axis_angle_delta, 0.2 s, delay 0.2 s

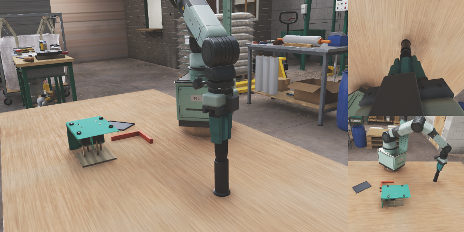R -151 516 168, 0 0 -100, 42 91 0, 34. Camera -294 1335 479, 30 -91 -29, -95 -30 -5

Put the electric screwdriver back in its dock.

position: 0.1 -0.1 0.0; rotation: 0.77 -0.64 -0.01 0.5; gripper: 5.2
